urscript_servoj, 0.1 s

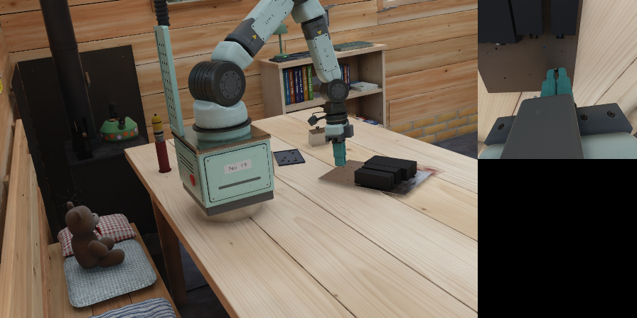R joints -18 49 -14 123 19 12 42, 377 -12 62, -3 -12 -99, -79 -61 9, 6. Camera -417 -1296 622, 32 89 -33, 92 -37 -11
servoj([-0.3221, 0.8562, -0.2419, 2.1424, 0.3361, 0.2173, 0.7256])
rq_move(238)

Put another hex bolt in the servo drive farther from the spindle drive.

servoj([-0.2994, 0.8580, -0.2541, 2.1826, 0.4066, 0.0979, 0.7913])
rq_move(255)
